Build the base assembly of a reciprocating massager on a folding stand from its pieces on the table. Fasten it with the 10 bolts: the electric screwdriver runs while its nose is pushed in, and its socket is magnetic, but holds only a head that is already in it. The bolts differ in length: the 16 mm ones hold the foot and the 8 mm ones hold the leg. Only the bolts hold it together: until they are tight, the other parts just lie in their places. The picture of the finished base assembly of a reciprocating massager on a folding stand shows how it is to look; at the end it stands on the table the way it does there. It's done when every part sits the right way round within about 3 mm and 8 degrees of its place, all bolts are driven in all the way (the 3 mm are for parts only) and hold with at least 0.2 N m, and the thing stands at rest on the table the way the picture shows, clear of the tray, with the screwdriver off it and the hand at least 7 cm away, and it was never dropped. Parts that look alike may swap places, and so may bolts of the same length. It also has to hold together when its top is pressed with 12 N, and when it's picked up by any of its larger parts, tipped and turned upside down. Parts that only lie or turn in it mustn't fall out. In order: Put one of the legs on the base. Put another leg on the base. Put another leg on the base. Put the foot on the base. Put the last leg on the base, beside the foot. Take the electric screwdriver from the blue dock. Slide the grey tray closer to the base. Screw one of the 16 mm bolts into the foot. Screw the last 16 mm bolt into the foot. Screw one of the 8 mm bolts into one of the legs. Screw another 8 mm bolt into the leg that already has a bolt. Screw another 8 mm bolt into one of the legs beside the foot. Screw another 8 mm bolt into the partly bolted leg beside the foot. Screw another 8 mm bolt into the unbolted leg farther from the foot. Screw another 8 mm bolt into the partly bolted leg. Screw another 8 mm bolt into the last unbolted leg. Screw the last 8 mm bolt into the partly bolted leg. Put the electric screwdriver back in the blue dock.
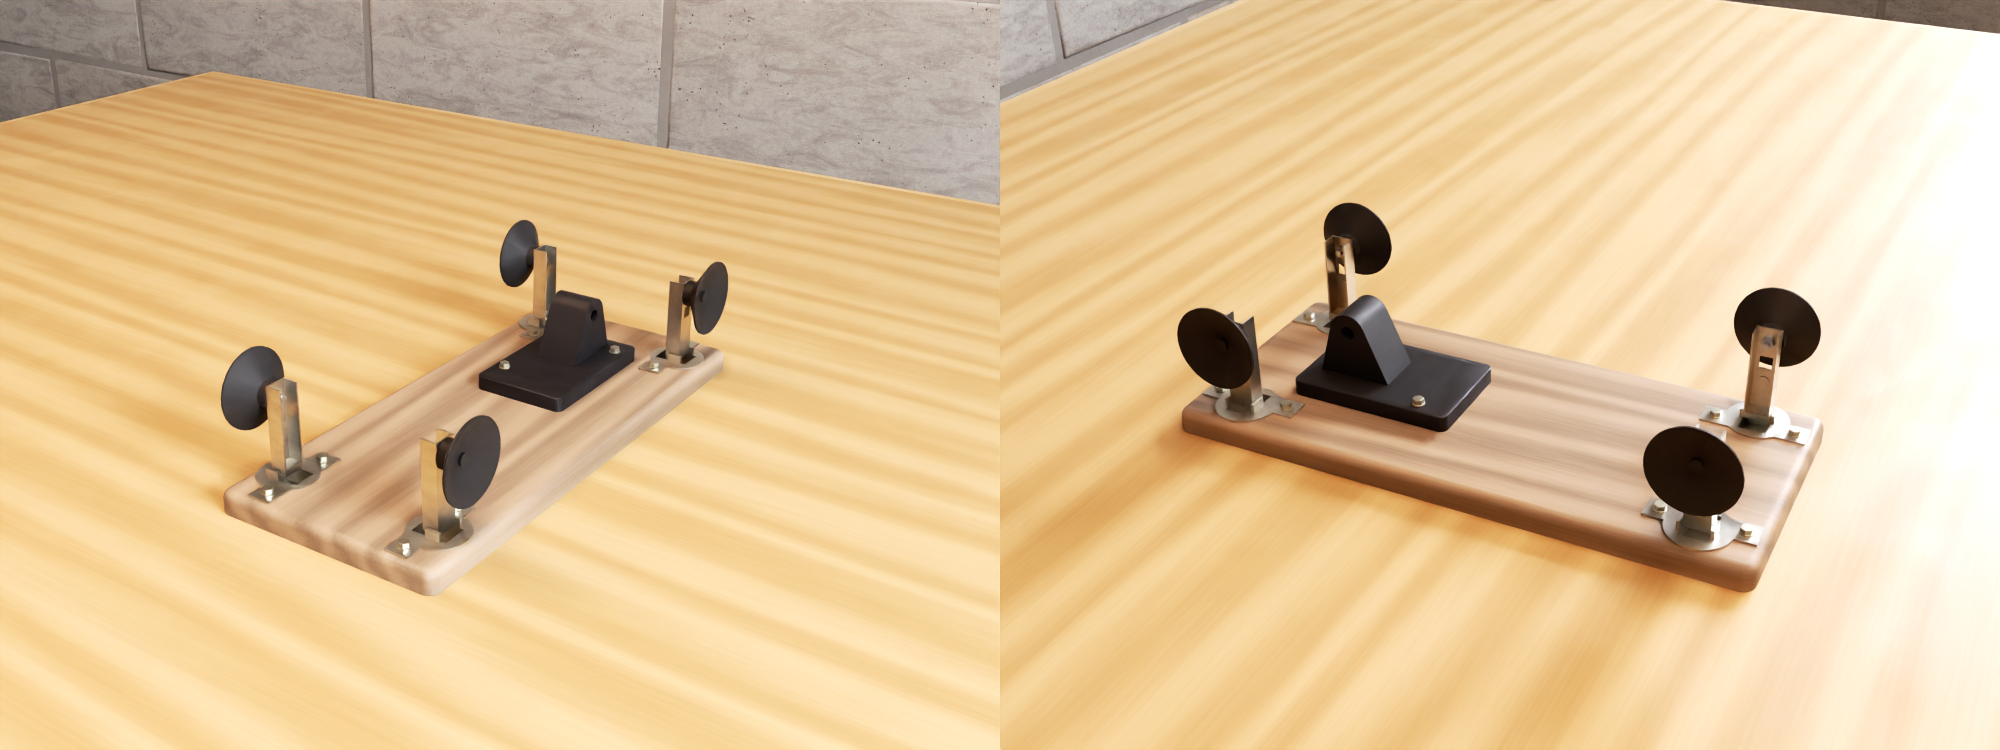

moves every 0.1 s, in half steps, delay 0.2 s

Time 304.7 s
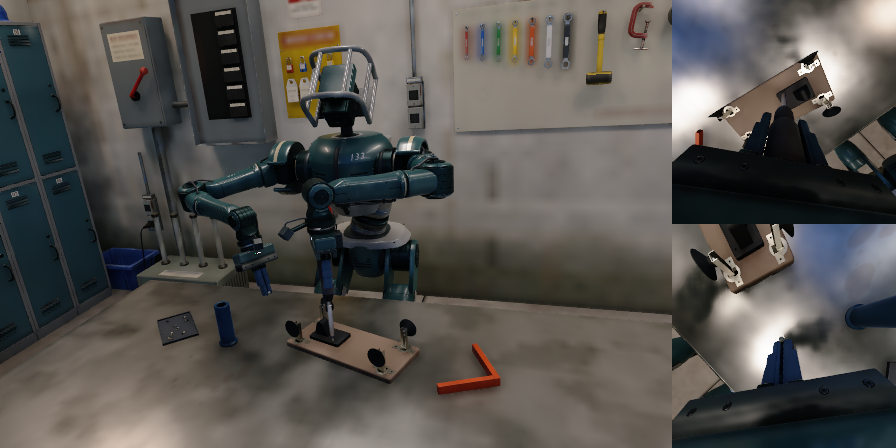C519 R439648553522594474423500436002e377592624 L483624510499600500483500598036e553574538

L497500497
L500500497
L502500496
L502500496
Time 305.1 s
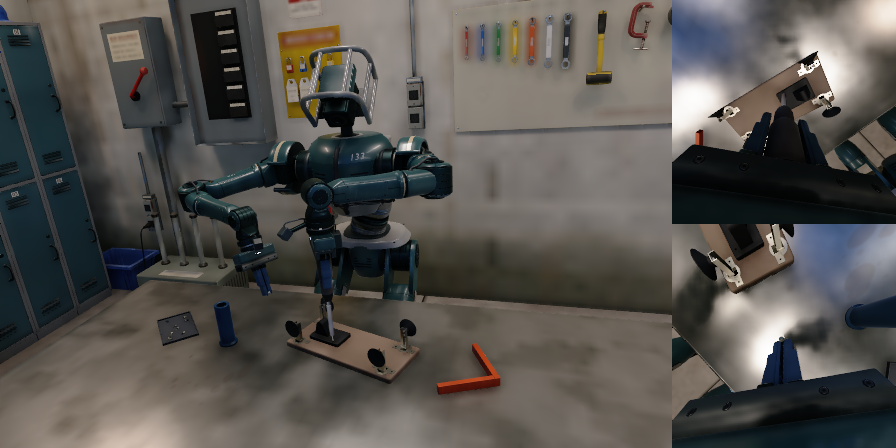C519 R439648553522594474423500436002e377592624 L483624510500600500483500598036e553574538

L503500497
L504500502
L503500503
L498498504
